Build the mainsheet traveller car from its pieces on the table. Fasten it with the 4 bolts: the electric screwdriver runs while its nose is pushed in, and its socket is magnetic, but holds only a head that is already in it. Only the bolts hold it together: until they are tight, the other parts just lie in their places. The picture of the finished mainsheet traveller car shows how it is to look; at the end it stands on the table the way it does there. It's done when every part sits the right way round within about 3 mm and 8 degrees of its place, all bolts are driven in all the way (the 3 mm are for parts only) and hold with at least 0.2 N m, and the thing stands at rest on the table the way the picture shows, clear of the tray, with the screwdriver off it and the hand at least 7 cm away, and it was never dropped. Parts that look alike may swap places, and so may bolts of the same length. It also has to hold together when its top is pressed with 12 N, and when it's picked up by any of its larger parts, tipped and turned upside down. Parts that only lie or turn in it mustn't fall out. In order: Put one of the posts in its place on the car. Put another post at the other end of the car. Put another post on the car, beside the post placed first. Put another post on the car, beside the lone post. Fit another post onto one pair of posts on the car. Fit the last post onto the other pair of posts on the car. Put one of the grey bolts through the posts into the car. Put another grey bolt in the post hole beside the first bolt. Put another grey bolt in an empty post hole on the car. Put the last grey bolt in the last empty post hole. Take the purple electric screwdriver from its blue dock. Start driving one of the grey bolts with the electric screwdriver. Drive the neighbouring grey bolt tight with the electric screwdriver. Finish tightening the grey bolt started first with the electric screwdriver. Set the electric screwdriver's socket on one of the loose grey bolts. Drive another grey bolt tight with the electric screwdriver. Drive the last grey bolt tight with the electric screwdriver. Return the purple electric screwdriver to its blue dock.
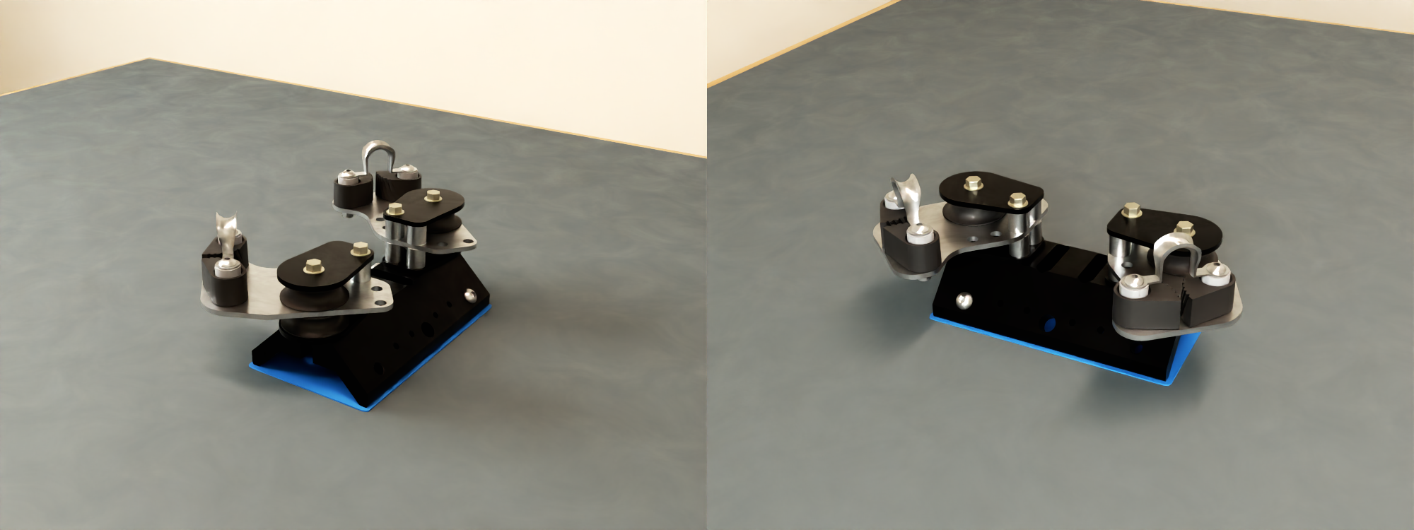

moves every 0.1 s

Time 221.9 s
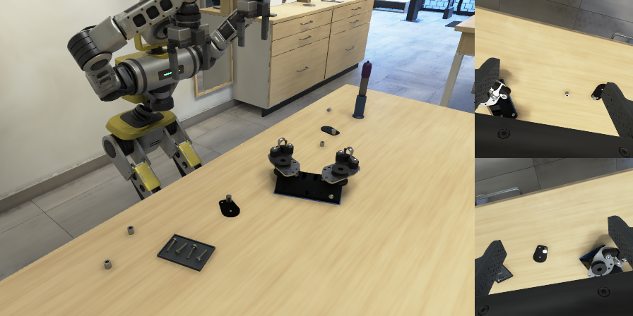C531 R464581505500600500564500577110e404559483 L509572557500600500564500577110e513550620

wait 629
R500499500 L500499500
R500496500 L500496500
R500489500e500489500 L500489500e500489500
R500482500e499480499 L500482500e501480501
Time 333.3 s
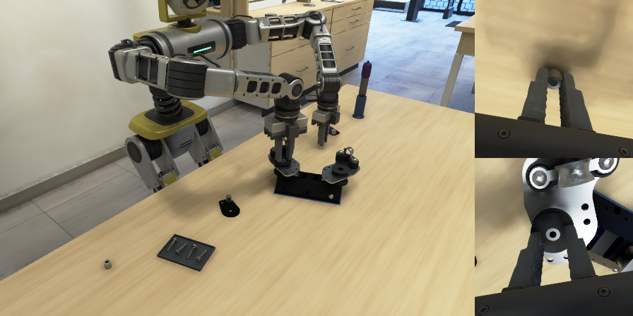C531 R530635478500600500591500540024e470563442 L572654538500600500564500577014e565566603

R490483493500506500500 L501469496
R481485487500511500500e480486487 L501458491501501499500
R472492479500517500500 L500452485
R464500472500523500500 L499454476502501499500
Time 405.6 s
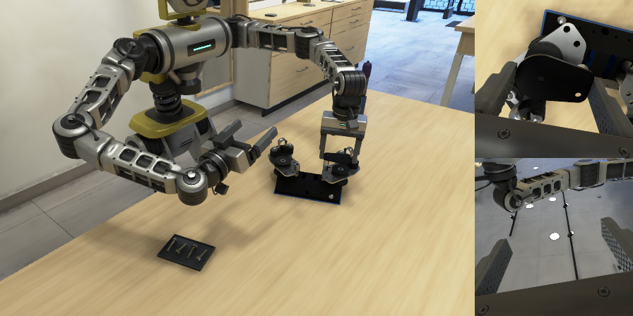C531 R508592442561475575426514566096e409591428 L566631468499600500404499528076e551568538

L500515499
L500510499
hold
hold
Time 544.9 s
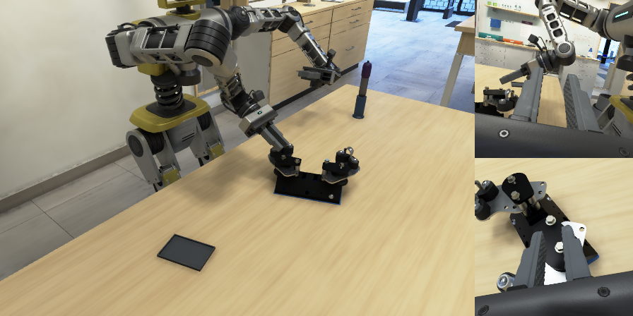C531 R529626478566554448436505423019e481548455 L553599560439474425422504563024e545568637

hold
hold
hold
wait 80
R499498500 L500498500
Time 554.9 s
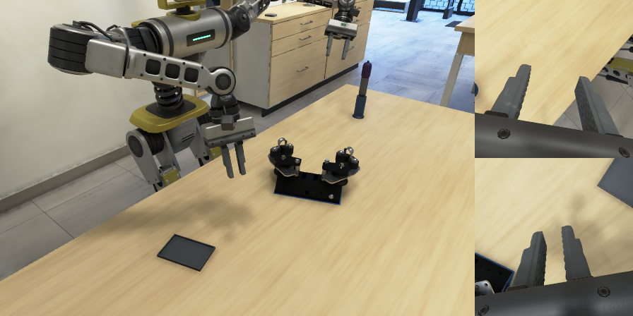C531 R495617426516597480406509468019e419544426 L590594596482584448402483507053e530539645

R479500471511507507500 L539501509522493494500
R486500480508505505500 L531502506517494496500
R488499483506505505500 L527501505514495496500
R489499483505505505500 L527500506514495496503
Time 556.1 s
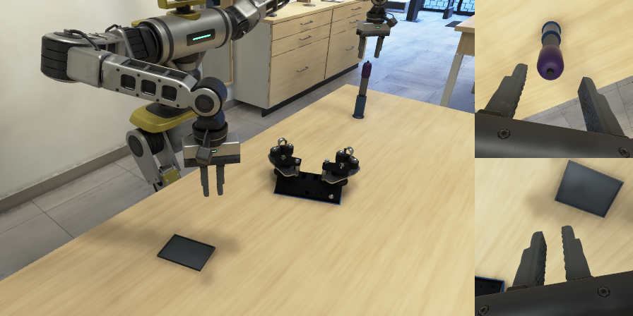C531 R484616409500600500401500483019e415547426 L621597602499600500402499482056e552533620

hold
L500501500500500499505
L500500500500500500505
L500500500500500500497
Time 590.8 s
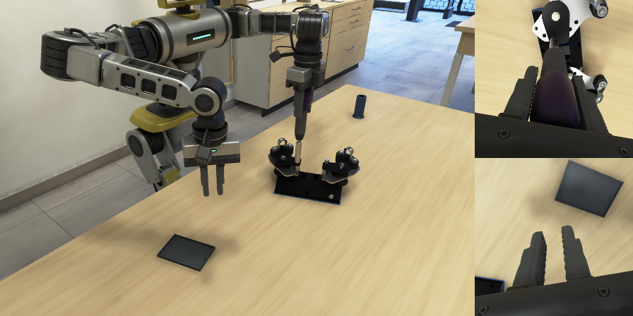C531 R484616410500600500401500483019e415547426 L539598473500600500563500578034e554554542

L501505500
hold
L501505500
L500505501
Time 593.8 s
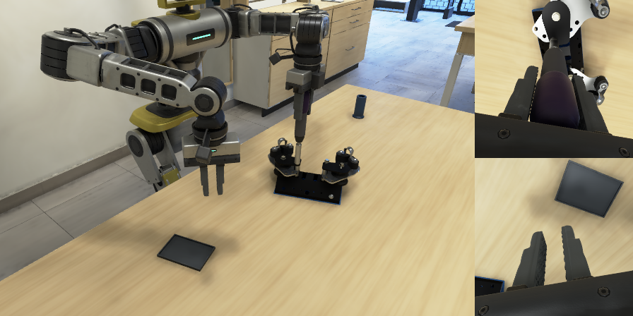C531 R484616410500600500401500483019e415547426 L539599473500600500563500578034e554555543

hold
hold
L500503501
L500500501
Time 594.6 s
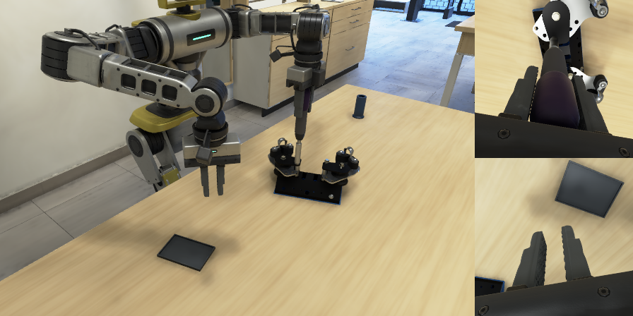C531 R484616409500600500401500483019e415547426 L540597473500600500563500578034e554553543

L496484501501504500500
L492487502500508500500
L488491504500514500500
L485495506500519500500
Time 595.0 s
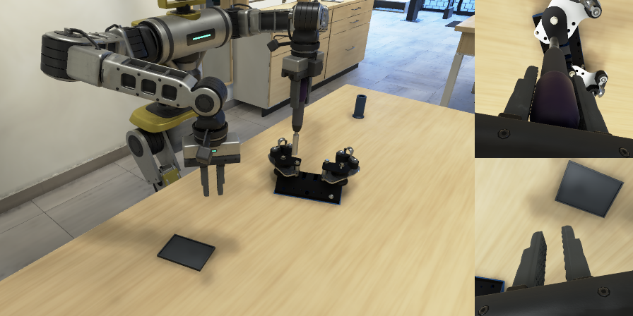C531 R484616409500600500401500483019e415547426 L536591474500600500572500570034e554551542

L482498506500521500500
L481499505500522501500
L483499504500519501500
L487499503500515500500
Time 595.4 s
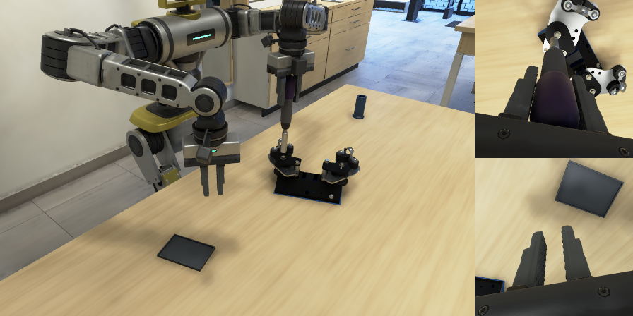C531 R484616409500600500401500483019e415547426 L529591476500600500589500545034e554551542

L491502502500510500500
L495506501500505500500
L498505500
hold
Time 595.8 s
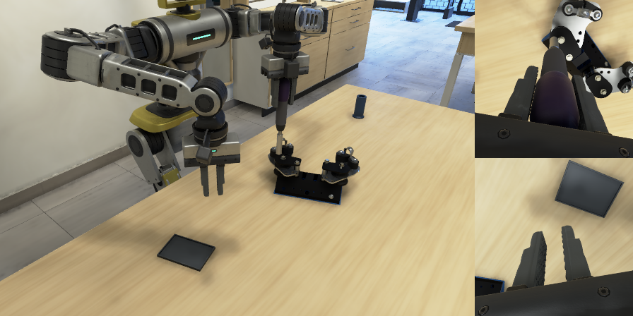C531 R484616409500600500401500483019e415547426 L526593476500600500593500536034e553552542

hold
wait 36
L501500501500498500500
L502500501500495500500
L504501502500491500500
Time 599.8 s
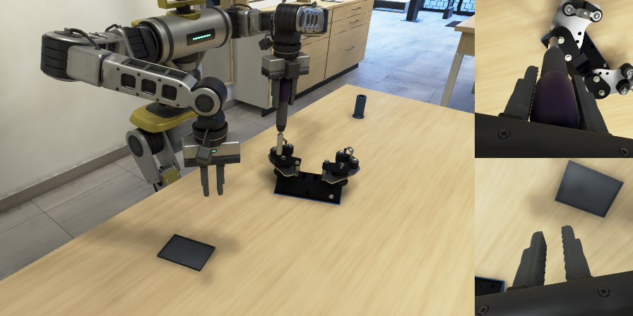C531 R484616409500600500401500483019e415547426 L527593477500600500592500539034e554552542

L506501502500488500500
L507501503500486500500
L506501503500487500500
L504502502500491500500
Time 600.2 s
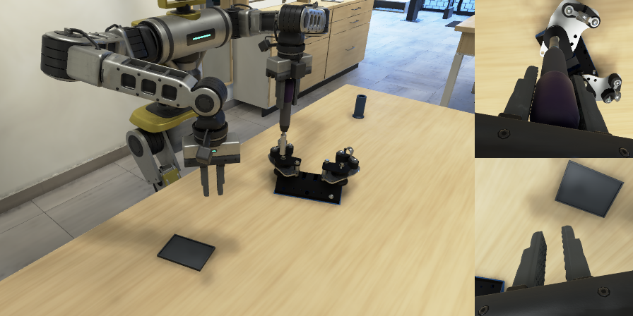C531 R484616409500600500401500483019e415547426 L529594478500600500583500556034e555553544

L502502501500495500500
L501503501
L500502500500499500500
L500501500
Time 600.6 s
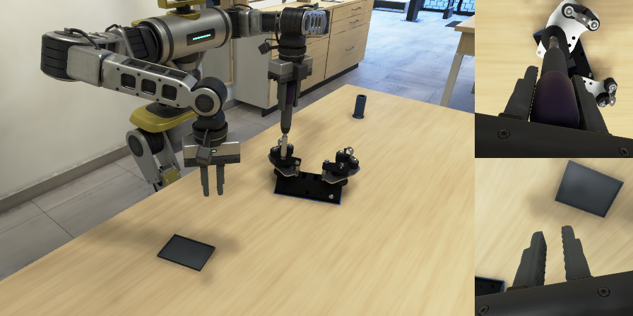C531 R484616409500600500401500483019e415547426 L530596478500600500580500560034e555553544

hold
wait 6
L500500500
L500501500
L500501500
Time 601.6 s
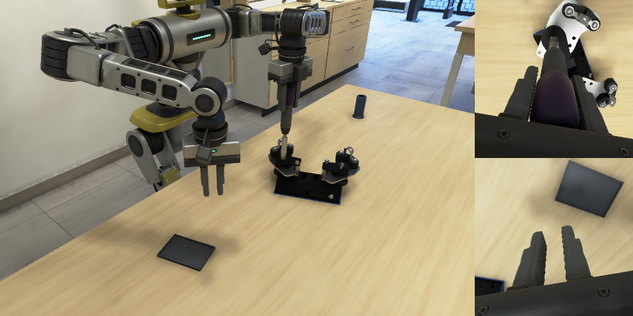C531 R484616409500600500401500483019e415547426 L530596478500600500580500560034e555554544

L500501500
L500501499
L500502500
L499502500
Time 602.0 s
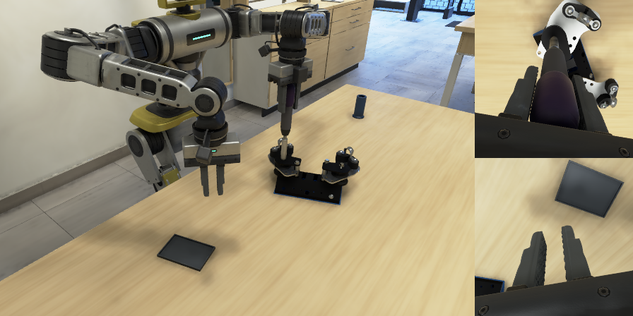C531 R484616409500600500401500483019e415547426 L530597478500600500580500560034e555554544

hold
L499500500
L500501500
hold
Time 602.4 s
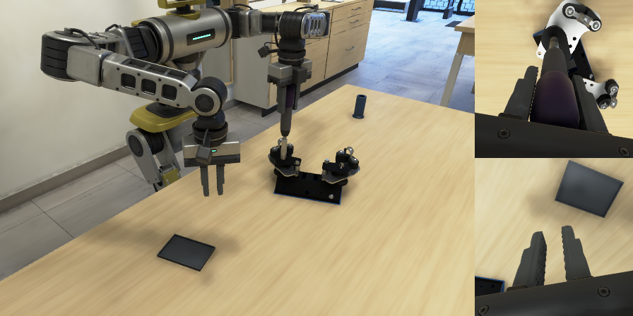C531 R484616409500600500401500483019e415547426 L530598478500600500580500560034e555554544

L500502500
L500503500
hold
L500503500
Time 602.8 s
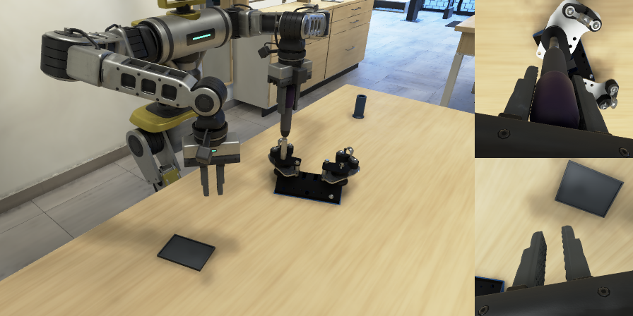C531 R484616410500600500401500483019e415547426 L530598478500600500580500560034e555554544

hold
L500504500
hold
L500504500
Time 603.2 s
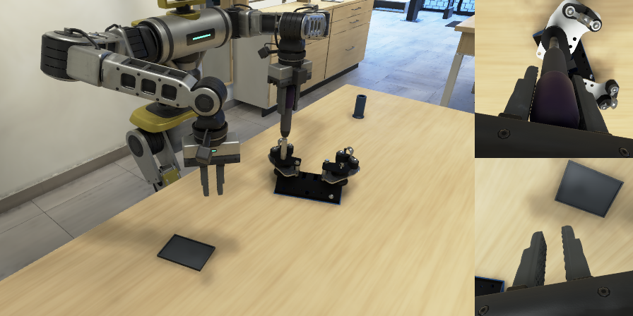C531 R484616410500600500401500483019e415547426 L530598478500600500580500560034e555555544

L500505500
hold
L500505500
L500505500
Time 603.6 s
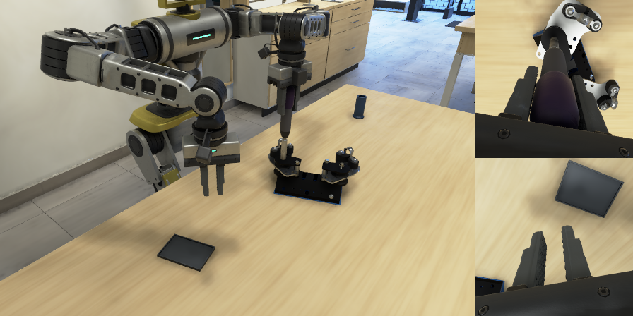C531 R484616410500600500401500483019e415547426 L530598478500600500580500560034e555555544

L500505500
L500505500
L500505500
L500506500
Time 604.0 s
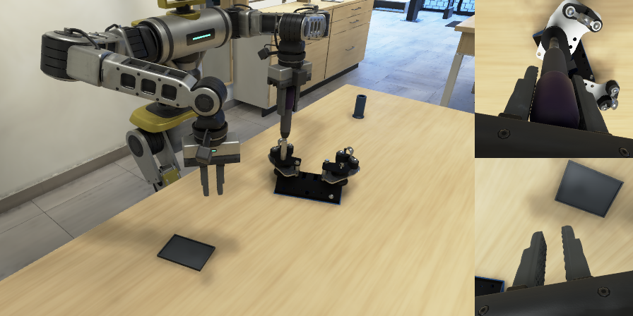C531 R484616410500600500401500483019e415547426 L530599478500600500580500560034e555555544

hold
L500506500
hold
hold
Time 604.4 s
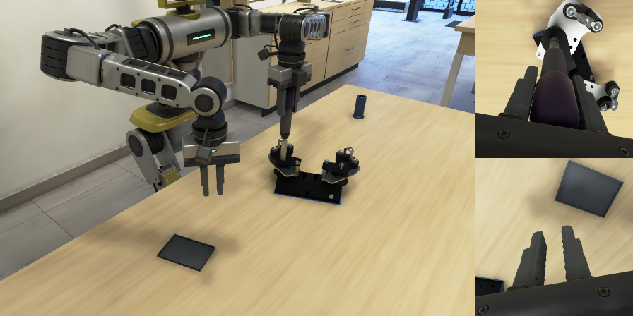C531 R484616410500600500401500483019e415547426 L530599478500600500580500560034e555555544

hold
hold
hold
hold
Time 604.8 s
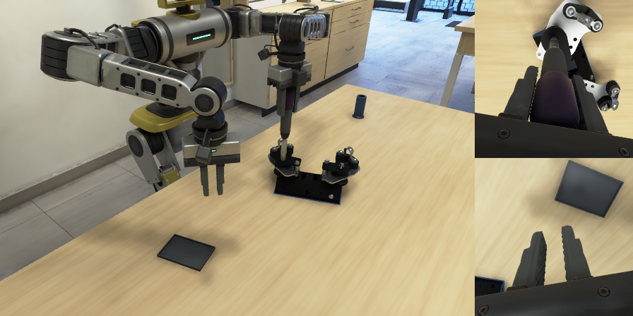C531 R484616410500600500401500483019e415547426 L530599478500600500580500560034e555555544

hold
hold
hold
hold
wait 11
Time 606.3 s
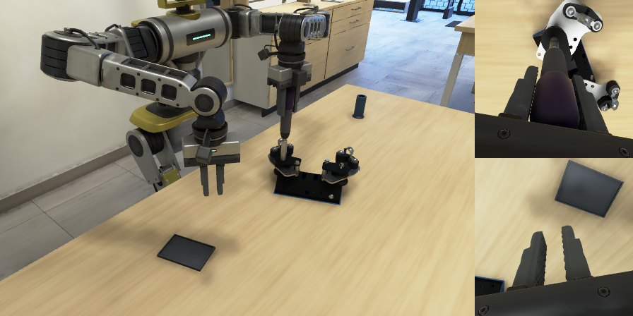C531 R484616410500600500401500483019e415547426 L530599478500600500580500560034e555555544

hold
hold
hold
hold
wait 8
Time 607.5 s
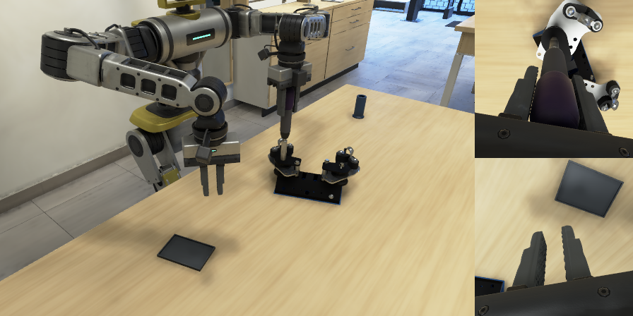C531 R484616410500600500401500483019e415547426 L530599478500600500580500560034e555555544

hold
hold
hold
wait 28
L500505500
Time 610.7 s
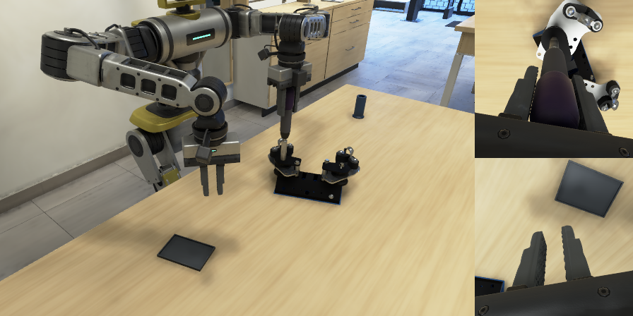C531 R484616410500600500401500483019e415547426 L530599478500600500580500560034e556555544

L500502500
L500499500
L500495500
L500490500
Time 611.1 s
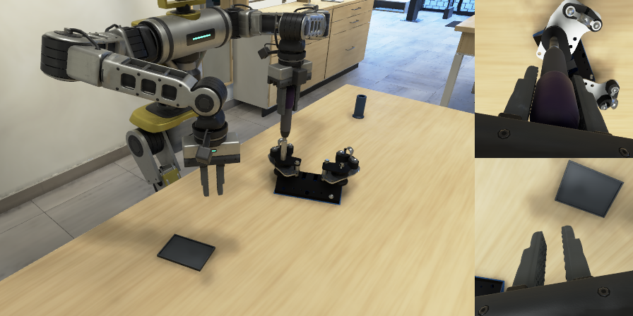C531 R484616409500600500401500483019e415547426 L530598478500600500580500560034e555555544

L501484500
L504481500500499500500
L518486497500496500500
L534491494500494500500
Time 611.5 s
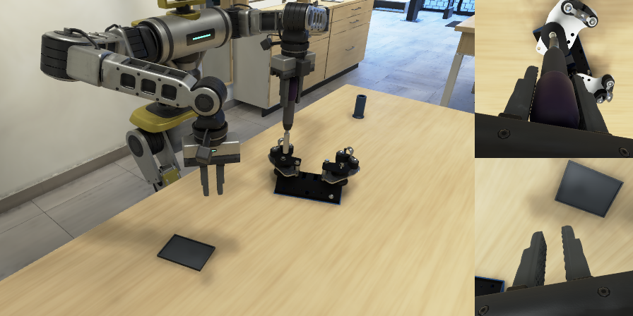C531 R484616409500600500401500483019e415547426 L533592477500600500579500562034e555552544

L545494491500492500500
L550496489500491499500
L552498489500491499500
L551499489499491499500
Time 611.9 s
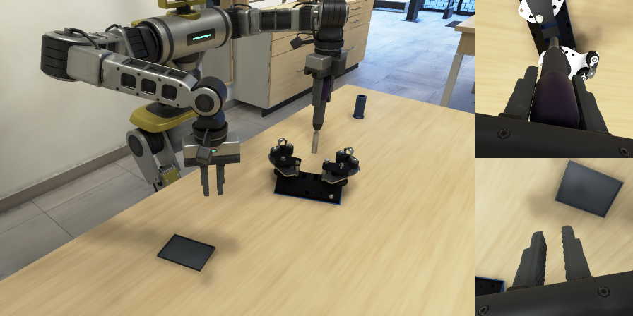C531 R484616409500600500401500483019e415547426 L554591473499600501570500571034e554550543

L547499490499491499500
L540499490500493500500
L526502493500495500500
L513506497
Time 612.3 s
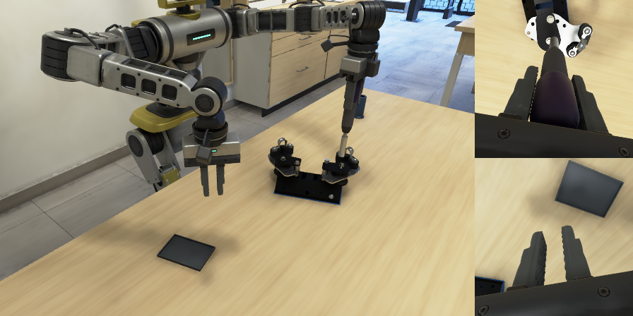C531 R484616409500600500401500483019e415547426 L570591470499600500562501578034e549550537

L505505499
L501501500500500499500
hold
hold
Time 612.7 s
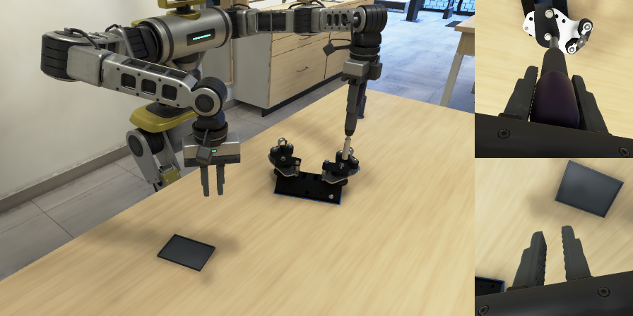C531 R484616409500600500401500483019e415547426 L572593469500600500562500578034e549550537

hold
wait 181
L499499499500499500500
L498500497500497500500
L496500495500495500500
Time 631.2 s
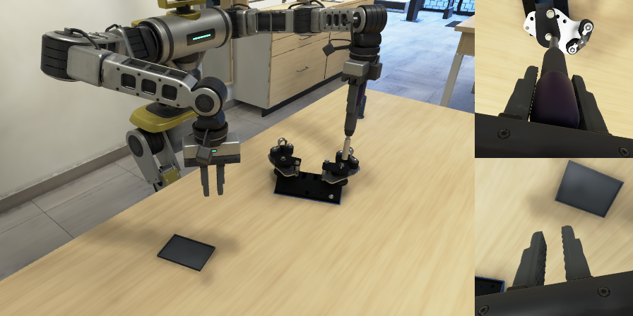C531 R484616409500600500401500483019e415547426 L571593469500600500560500580034e549550536

L495501495500494500500
L495502495500495500500
L497504497500497500500
L499503499
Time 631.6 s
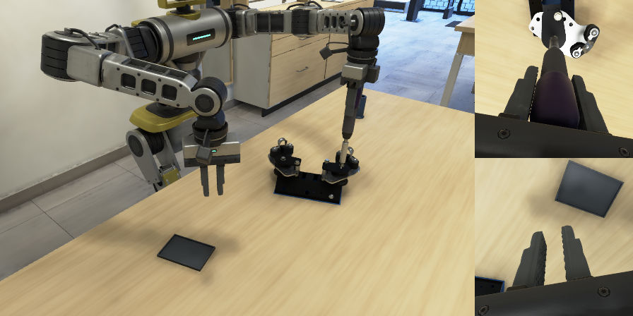C531 R484616409500600500401500483019e415547426 L570594467500600500555500584034e547551534

hold
hold
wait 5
L500500501
L500501501
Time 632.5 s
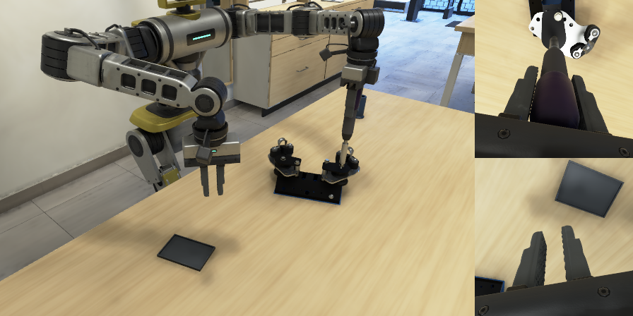C531 R484616409500600500401500483019e415547426 L570595467500600500555500584034e547551535

hold
L500501500
L500502500
L500502500
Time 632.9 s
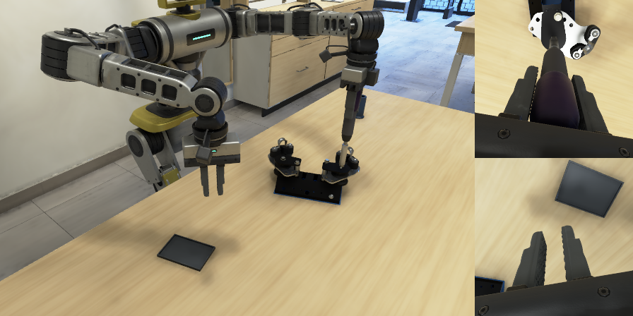C531 R484616409500600500401500483019e415547426 L570596467500600500555500584034e548552535

L500501500
L500501500
L499501500
L499501500
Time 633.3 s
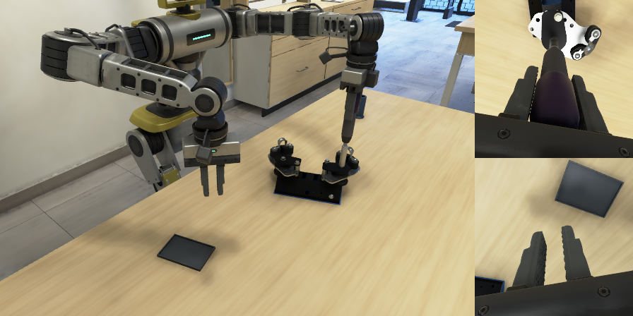C531 R484616409500600500401500483019e415547426 L570597467500600500555500584034e548552535

L499502500
L500503500
hold
L500503500
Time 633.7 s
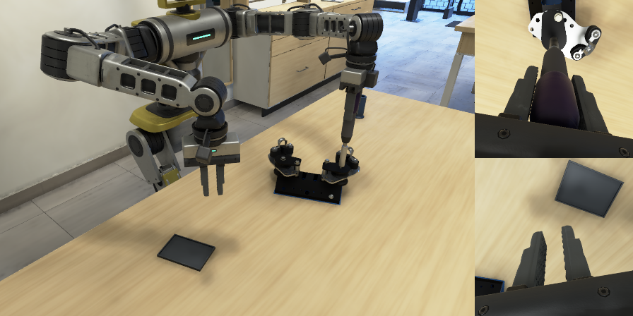C531 R484616409500600500401500483019e415547426 L569597467500600500555500584034e548552535

L499504500
hold
L500504500
L500504500
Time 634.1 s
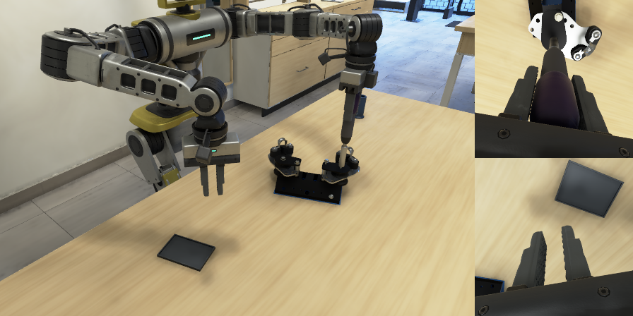C531 R484616410500600500401500483019e415547426 L569597467500600500555500584034e548553535

L500504500
hold
L500505501
hold
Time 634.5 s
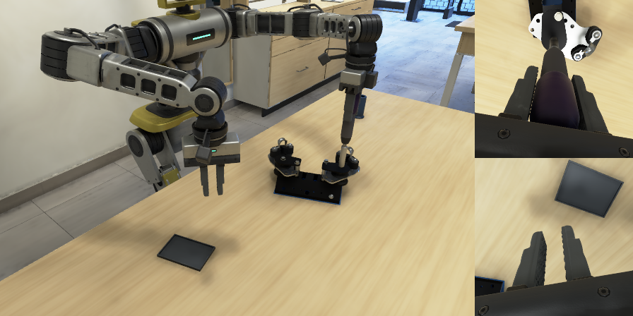C531 R484616409500600500401500483019e415547426 L569597467500600500555500584034e548553535

hold
hold
hold
hold
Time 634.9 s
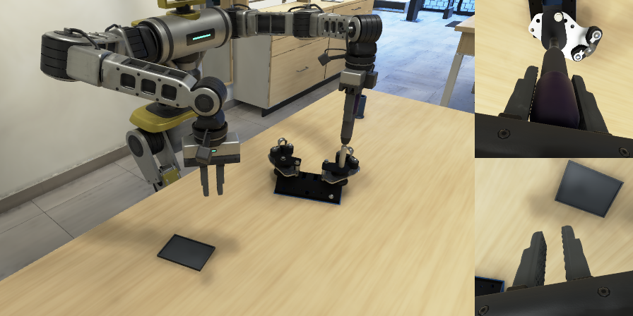C531 R484616409500600500401500483019e415547426 L569597467500600499555500584034e549553536

hold
hold
hold
L500503500
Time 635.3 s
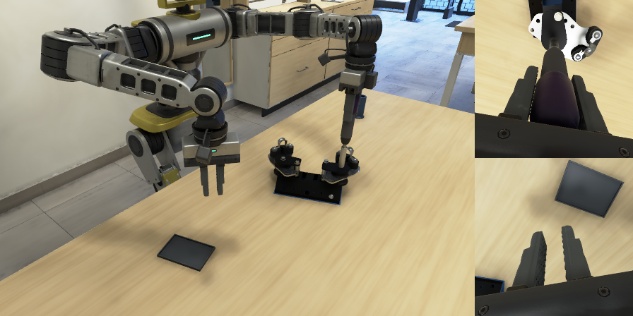C531 R484616409500600500401500483019e415547426 L569598467500600499555500584034e549553536

L500500500
L500496500
L500491501
L500486501
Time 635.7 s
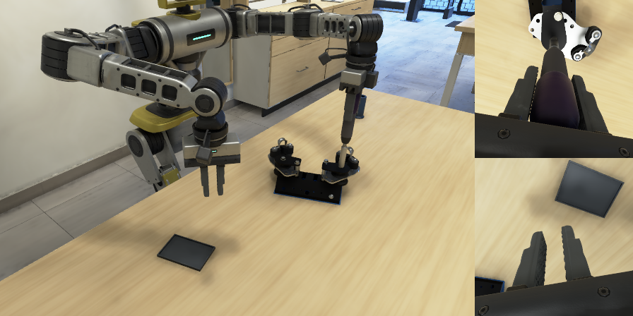C531 R484616409500600500401500483019e415547426 L569597467500600500555500584034e548552535

L500485501
L499489500
hold
hold
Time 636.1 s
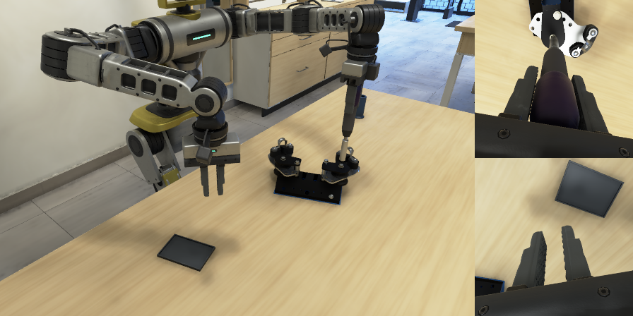C531 R484616409500600500401500483019e415547426 L569592467500600500555500584034e547550535

L500499500
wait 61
L498497502500498500500
L495496505500495500500
L491496510500491500500
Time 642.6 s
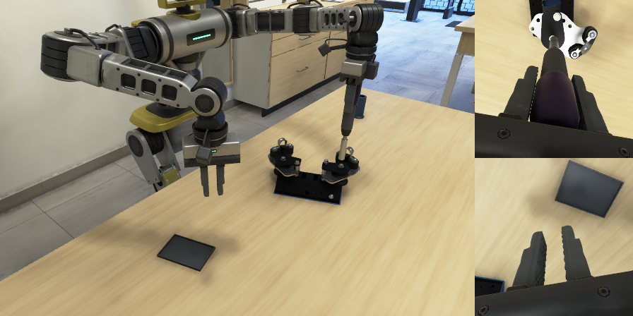C531 R484616409500600500401500483019e415547426 L569592468500600500552500586034e548550536

L487498515500488500500
L485498517500487501500
L485499517500487501500
L489503512500491500500
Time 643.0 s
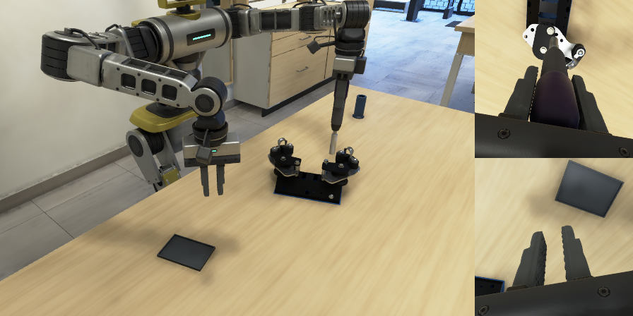C531 R484616409500600500401500483019e415547426 L563591474500600500535500594034e555550545

L493506505500495500500
L497504501
L499501500
hold
hold
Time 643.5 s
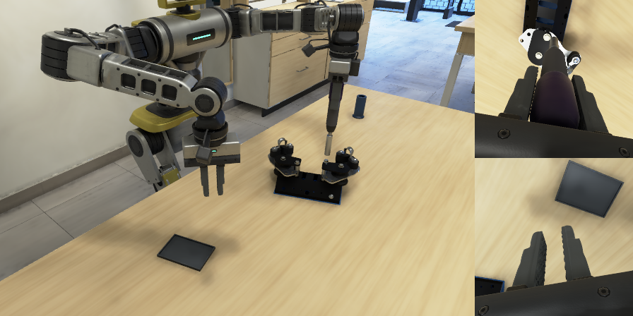C531 R484616409500600500401500483019e415547426 L561593476500600500531500595034e556552547

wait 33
L499499499
L499499497
L499500495
L498501494
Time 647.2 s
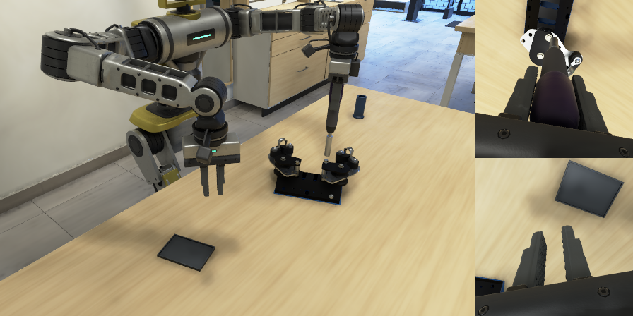C531 R484616409500600500401500483019e415547426 L561593475500600500531500595034e556552545

L498501494
L498501495
L499502497
L500502499
